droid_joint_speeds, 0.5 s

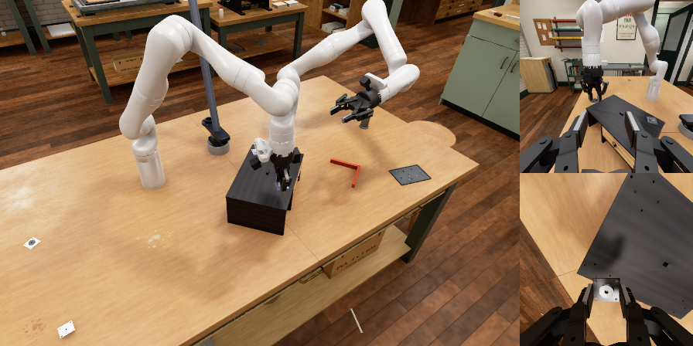R joints 23 35 -13 75 3 68 36, 512 -28 217, -2 9 -100, -94 33 5, 36. L joints -65 53 -64 100 -34 71 115, 459 249 350, 0 -98 -18, -100 1 0, 52. Camera 1112 -518 932, -62 42 -66, 54 84 2

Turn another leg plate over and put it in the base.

[0.09, 0.08, 0.04, 0.02, 0.13, -0.06, -0.01, 0.69, 0.00, 0.00, 0.00, 0.00, 0.00, 0.00, 0.00, 0.39]
